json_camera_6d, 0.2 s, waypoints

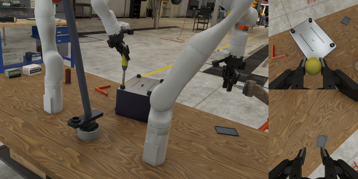R 440 -21 1138, -9 93 35, -5 -36 93, 41. L -49 -179 1283, 35 75 56, 51 35 -78, 34. Camera 627, 10 -93 -35
{"right": {"position": [0.440, -0.021, 1.138], "rotation": [-0.994, -0.069, -0.083, -0.053, -0.356, 0.933], "gripper": 0.041}, "left": {"position": [-0.049, -0.179, 1.283], "rotation": [0.785, -0.559, 0.266, 0.513, 0.348, -0.785], "gripper": 0.034}}

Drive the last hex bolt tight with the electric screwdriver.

{"right": {"position": [0.440, -0.021, 1.138], "rotation": [-0.994, -0.070, -0.086, -0.055, -0.361, 0.931], "gripper": 0.041}, "left": {"position": [-0.050, -0.176, 1.284], "rotation": [0.784, -0.560, 0.268, 0.516, 0.348, -0.783], "gripper": 0.000}}
